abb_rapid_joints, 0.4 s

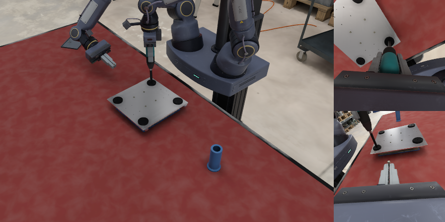R joints 10 52 -17 80 49 90 46, 486 -162 86, -20 91 -36, 98 15 -15, 2. L joints -37 30 0 98 -18 66 10, 396 4 179, 0 0 -100, -58 -81 0, 35. Torso joints 428. Base. Camera 1029 912 872, -46 -58 -67, -79 62 0
T_ROB_R: MoveAbsJ [10.1,52.3,-16.6,80.2,48.6,90.1,46.3], vmax, fine, tool0;
T_ROB_R: g_MoveTo 1.6;
T_ROB_L: MoveAbsJ [-36.7,29.6,-0.2,97.6,-17.6,66.0,9.9], vmax, fine, tool0;
T_ROB_L: g_MoveTo 34.8;
Set_torso [428.4];
Set_base [0.0,0.0,0.0];

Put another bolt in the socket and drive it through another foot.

T_ROB_R: MoveAbsJ [12.3,55.3,-10.5,81.8,53.3,91.4,37.3], vmax, fine, tool0;
T_ROB_R: g_MoveTo 0.2;
T_ROB_L: MoveAbsJ [-36.7,29.8,-0.2,97.9,-17.7,65.6,9.9], vmax, fine, tool0;
T_ROB_L: g_MoveTo 1.1;
